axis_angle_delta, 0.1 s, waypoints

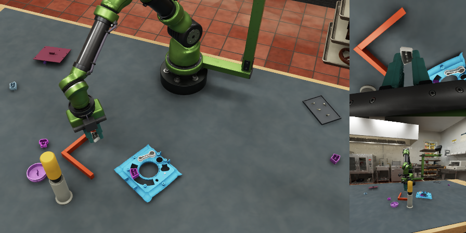R 396 -140 75, -8 6 -99, -71 69 10, 20. Camera 990 333 993, -61 -23 -76, -35 94 0

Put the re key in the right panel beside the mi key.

position: 3.8 9.9 0.0; rotation: 0.09 0.10 0.99 17.4; gripper: 0.0
